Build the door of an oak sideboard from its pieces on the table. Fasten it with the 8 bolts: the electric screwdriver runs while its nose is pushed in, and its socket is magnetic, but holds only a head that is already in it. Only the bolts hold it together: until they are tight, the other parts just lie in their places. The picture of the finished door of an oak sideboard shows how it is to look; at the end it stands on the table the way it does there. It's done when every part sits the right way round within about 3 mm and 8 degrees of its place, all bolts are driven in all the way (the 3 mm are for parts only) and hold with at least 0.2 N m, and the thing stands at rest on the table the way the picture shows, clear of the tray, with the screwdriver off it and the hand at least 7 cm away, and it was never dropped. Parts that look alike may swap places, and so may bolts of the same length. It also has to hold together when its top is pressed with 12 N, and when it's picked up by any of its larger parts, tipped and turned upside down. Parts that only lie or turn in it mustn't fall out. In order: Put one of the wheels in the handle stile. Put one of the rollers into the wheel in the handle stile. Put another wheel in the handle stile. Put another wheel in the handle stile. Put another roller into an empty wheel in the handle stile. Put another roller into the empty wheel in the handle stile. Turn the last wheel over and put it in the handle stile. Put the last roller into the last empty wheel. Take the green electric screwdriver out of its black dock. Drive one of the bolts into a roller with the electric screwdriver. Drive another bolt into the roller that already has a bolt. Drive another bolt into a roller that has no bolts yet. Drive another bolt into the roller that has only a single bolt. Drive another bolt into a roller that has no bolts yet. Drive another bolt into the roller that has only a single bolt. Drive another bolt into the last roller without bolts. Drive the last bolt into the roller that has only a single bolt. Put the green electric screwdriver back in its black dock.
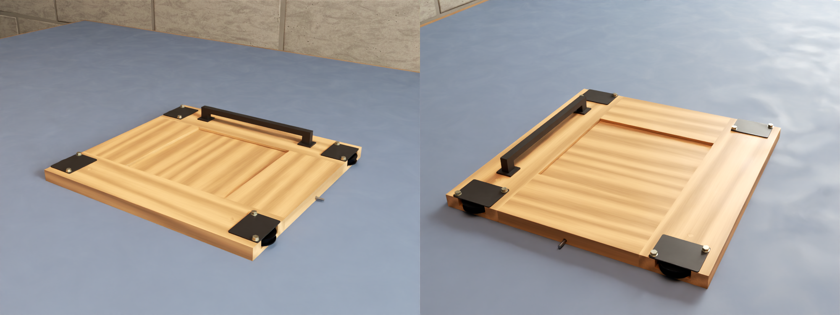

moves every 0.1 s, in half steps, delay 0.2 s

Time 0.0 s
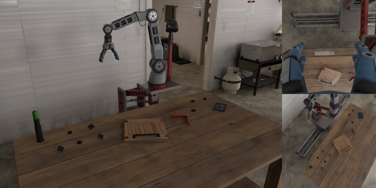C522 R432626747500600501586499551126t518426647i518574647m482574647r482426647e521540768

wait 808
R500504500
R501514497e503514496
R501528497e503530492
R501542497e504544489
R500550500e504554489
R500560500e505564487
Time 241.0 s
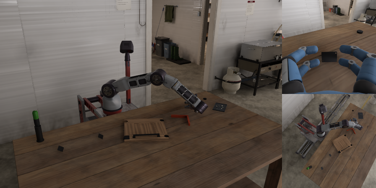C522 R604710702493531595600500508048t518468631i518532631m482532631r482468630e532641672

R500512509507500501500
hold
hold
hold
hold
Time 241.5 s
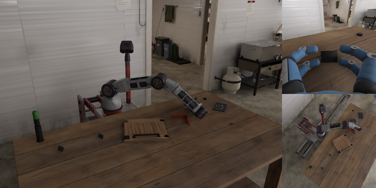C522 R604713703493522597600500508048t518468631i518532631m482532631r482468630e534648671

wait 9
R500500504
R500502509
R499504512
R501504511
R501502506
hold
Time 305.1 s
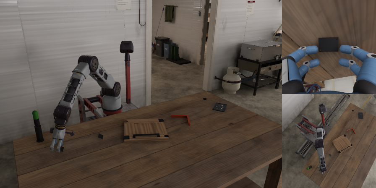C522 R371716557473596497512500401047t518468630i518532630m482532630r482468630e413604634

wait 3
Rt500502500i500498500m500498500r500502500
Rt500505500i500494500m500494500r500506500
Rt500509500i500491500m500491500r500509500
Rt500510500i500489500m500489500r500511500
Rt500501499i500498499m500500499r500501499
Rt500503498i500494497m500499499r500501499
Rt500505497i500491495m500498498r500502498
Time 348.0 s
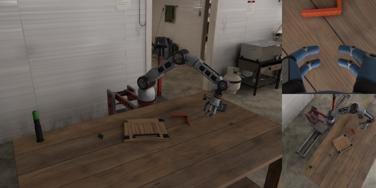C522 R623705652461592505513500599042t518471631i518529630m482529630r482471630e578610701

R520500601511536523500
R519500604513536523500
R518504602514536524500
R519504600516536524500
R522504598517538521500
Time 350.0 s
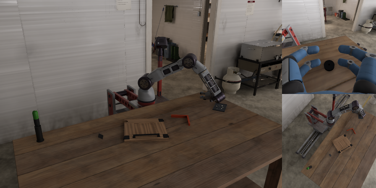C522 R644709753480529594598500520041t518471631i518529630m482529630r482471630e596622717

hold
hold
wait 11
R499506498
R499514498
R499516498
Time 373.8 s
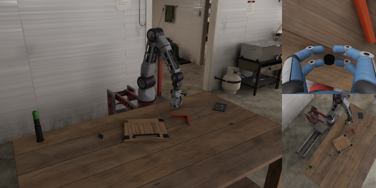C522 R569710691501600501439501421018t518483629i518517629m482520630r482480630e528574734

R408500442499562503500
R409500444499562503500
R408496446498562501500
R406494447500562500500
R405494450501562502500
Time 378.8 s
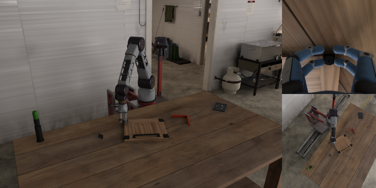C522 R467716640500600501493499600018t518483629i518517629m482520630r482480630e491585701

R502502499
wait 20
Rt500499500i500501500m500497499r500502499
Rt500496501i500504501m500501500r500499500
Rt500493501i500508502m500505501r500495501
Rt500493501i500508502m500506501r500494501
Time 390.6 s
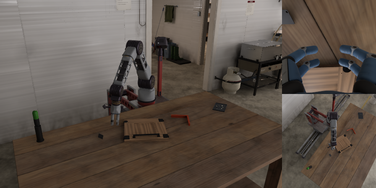C522 R452709621489599500494499600047t518468631i518532631m482532631r482468630e488590693

R436502417498500514500
R442508426498502514500
R451510435497502512500
R461512446498500510500
R468516460500500509500
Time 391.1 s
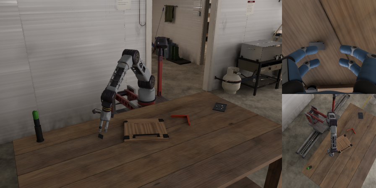C522 R435710599477597500495499600047t518468631i518532631m482532631r482468630e481604679

R477518475498500505500
R486516489
R494510496
hold
hold
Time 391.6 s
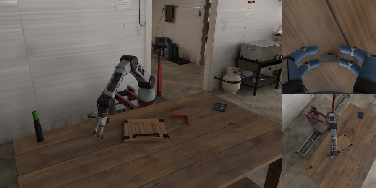C522 R428714592473596499495499600047t518468631i518532631m482532631r482468630e478613672

hold
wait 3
R500500500501500502500
hold
hold
hold
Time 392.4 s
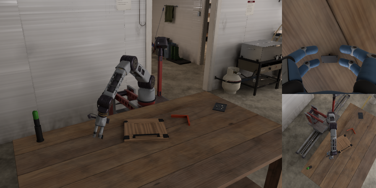C522 R428714592472596499495499600047t518468631i518532631m482532631r482468630e478614671

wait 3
R496504502
R494510501
R494510501
R496508502
hold
hold
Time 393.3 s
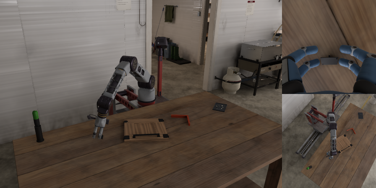C522 R427716592472596499495499600047t518468631i518532631m482532631r482468630e477614671

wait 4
Rt500503500i500497500m500497500r500503500
Rt500506500i500493500m500493500r500507500
Rt500509500i500490500m500490500r500510500
Rt500506500i500495500m500495500r500505500
Ri500495500m500500499r500499500
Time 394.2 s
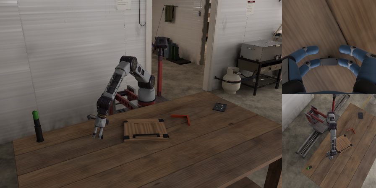C522 R427716592472596499495499600042t518471631i518529631m482529631r482471630e477614671

Rt500501500m500500499
Rt500501500r500500499
Rt500497500m500498500r500502500
Rt500499499i500496498m500495498r500506498
Rt500501499i500495498m500494498r500507498
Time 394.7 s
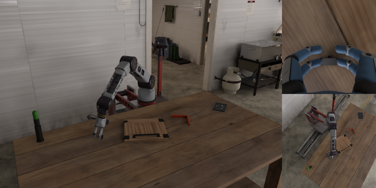C522 R427716592472596499495499600028t518478631i518521631m482527630r482472631e477614671

Rt500502499i500496498
Rt500502499i500497499m500493498r500508497
Ri500498499m500492497r500509497
Rt500502499i500497499m500491497
Rm500490497r500510497
Rr500510496
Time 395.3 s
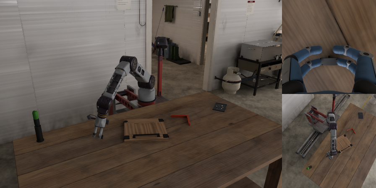C522 R427716592472596499495499600022t518478629i518516629m482527631r482473631e477614671

hold
hold
hold
Rm500490496
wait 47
R500496500
R500486500
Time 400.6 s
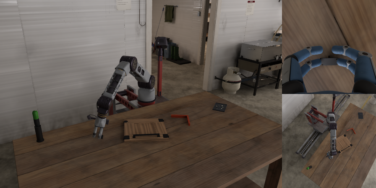C522 R427716592472596499495499600018t518480628i518514628m482527631r482473631e477614671

R502476504
R509472514498500496500
R520472528500500491500
R535476545502500486500
R549484561501498479500
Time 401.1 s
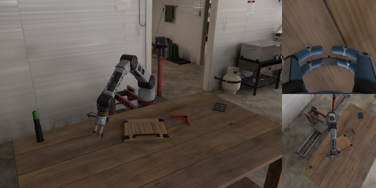C522 R428712593473596499495500600018t518480628i518514628m482527631r482473631e478611673

R557486573501498475500
R561490577502498472500
R565498580504500471500
R564502583504500471500
R566504583502498472500
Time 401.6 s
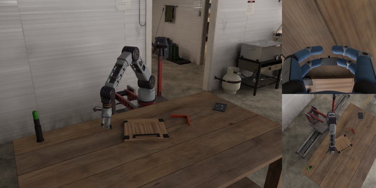C522 R442708610491600499493500600018t518480628i518514628m482527631r482473631e481598685

R567504579502498472500
R561504573503500474500
R553508565502500477500
R541516554502498481500
R529522537503498488500
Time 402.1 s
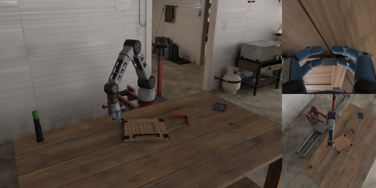C522 R460709631516599501493500600018t518480628i518514628m482527631r482473631e484589697

R516524519503500492500
R505522506
R501514502
hold
hold
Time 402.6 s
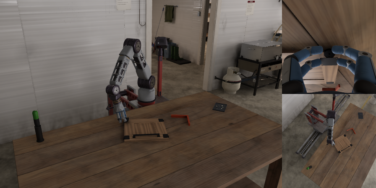C522 R467713640526597502492500600018t518480628i518514628m482527631r482473631e483588699

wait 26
R498504501499500503500
R498506501
R500504500499500503500
R502504499
hold
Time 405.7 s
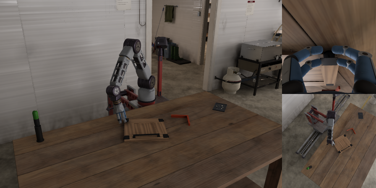C522 R467715640525597502492500600018t518480628i518514628m482527631r482473631e483588698

R500500500
R498500501
hold
R500500500
R502498499
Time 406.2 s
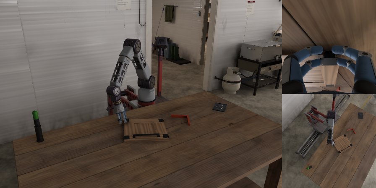C522 R467715640524597502492500600018t518480628i518514628m482527631r482473631e483588698

hold
R502500499
R501500502
hold
R498500501
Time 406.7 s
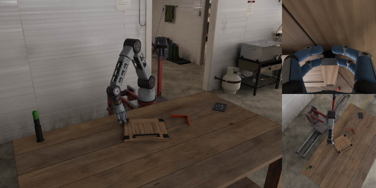C522 R467715640524597502492500600018t518480628i518514628m482527631r482473631e484588698

hold
R497500499
R499500498
hold
R501502502
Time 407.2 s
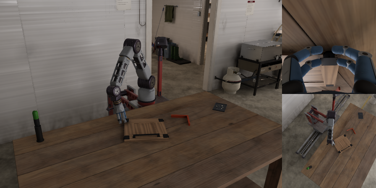C522 R467715640524597502492500600018t518480628i518514628m482527631r482473631e484588698

R501502502
hold
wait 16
R500504500
R500506500
R500506500
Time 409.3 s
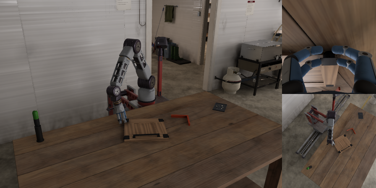C522 R467716640524597502492500600018t518480628i518514628m482527631r482473631e483588698

R498504501
R498504501
hold
hold
R499500498
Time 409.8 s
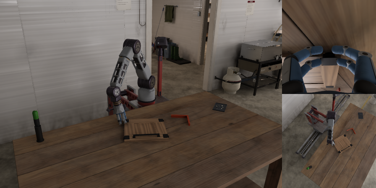C522 R467717640524597502492500600018t518480628i518514628m482527631r482473631e483589698

hold
R502500499
hold
R502500499
R501500502
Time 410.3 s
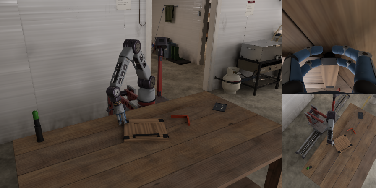C522 R467717640524597502492500600018t518480628i518514628m482527631r482473631e483589697

hold
R498502501
hold
R500502500
R500502500
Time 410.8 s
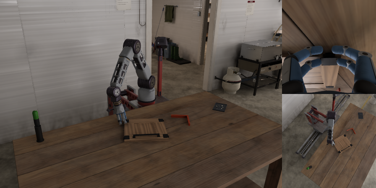C522 R467717640524597502492500600018t518480628i518514628m482527631r482473631e483589698

hold
hold
hold
hold
hold
hold
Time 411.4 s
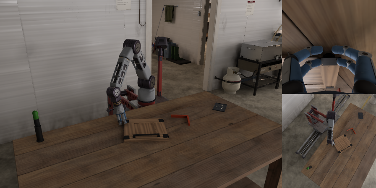C522 R467718640524597502492500600018t518480628i518514628m482527631r482473631e483589697

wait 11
Rr500509497
Rt500497501i500505501m500494498r500506498
Rt500492501i500512502m500500499r500500499
Rt500491502i500516503m500503500r500497500
Rt500493501m500504500
Rr500497500
hold
hold
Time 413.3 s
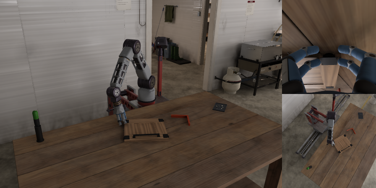C522 R467718640524597502492500600043t518470630i518529631m482530631r482470631e483589697

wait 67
R500496500
R500488500
R500480500
R500474500
R500470500
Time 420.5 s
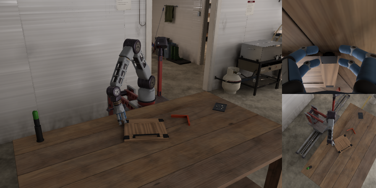C522 R467716640524597502492500600045t518469630i518530631m482531631r482469630e483589698

R500466500
R500466500
R500474500
R500484500
R500492500
